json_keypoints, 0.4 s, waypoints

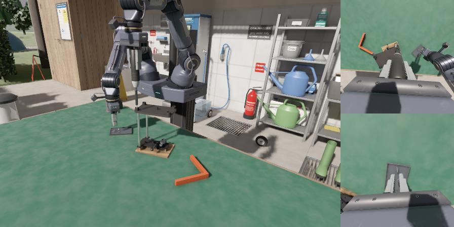R 510 73 54, -1 0 -100, -41 -91 0, 11. L 542 296 379, -1 0 -100, 0 -100 0, 33. Base. Camera 1046 920 501, -70 -61 -37, -66 75 3
{"right": {"points": [510.9, 72.9, 173.8, 516.4, 86.9, 53.7, 503.8, 58.4, 53.8]}, "left": {"points": [543.0, 296.6, 498.6, 541.9, 270.1, 378.6, 542.0, 322.6, 378.5]}, "base": [0.0, 0.0, 0.000]}

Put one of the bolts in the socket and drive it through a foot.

{"right": {"points": [511.0, 72.8, 173.8, 516.4, 86.8, 53.7, 503.8, 58.3, 53.8]}, "left": {"points": [542.5, 296.1, 493.2, 541.5, 285.8, 373.3, 541.5, 305.9, 373.2]}, "base": [0.0, -0.1, 0.000]}
